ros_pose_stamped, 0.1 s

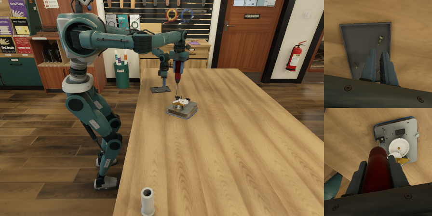R 563 -196 234, 0 0 -100, 73 -68 0, 36. L 535 34 50, 0 0 -100, -27 -96 0, 9. Base. Camera 204 -1240 605, 21 84 -50, 97 -23 1
right_pose: {position: {x: 0.5626, y: -0.1960, z: 0.2340}, orientation: {x: -0.917, y: -0.399, z: 0.001, w: 0.002}}
right_gripper: {position: 0.0356}
left_pose: {position: {x: 0.5350, y: 0.0336, z: 0.0502}, orientation: {x: -0.991, y: 0.137, z: -0.001, w: 0.002}}
left_gripper: {position: 0.0093}
base: {forward: 0.0000, left: 0.0000, turn_left: 0.000}

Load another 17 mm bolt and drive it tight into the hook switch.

right_pose: {position: {x: 0.5626, y: -0.1959, z: 0.2328}, orientation: {x: -0.917, y: -0.399, z: 0.001, w: 0.002}}
right_gripper: {position: 0.0003}
left_pose: {position: {x: 0.5348, y: 0.0337, z: 0.0504}, orientation: {x: -0.990, y: 0.138, z: -0.001, w: 0.002}}
left_gripper: {position: 0.0096}
base: {forward: 0.0000, left: 0.0001, turn_left: 0.000}
